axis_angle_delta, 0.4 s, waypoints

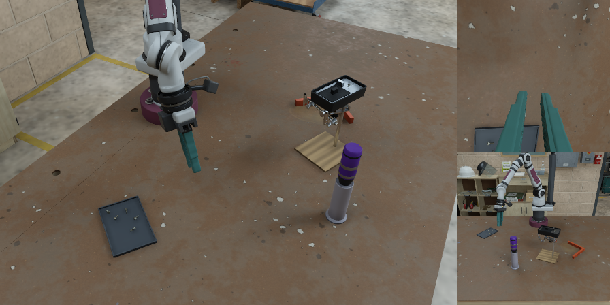R 279 -289 133, 27 -8 -96, 80 -54 26, 17. Camera 682 -855 767, -37 66 -66, 87 49 1

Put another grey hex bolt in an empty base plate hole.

position: -7.2 -11.8 -8.8; rotation: 0.15 0.81 0.56 18.9
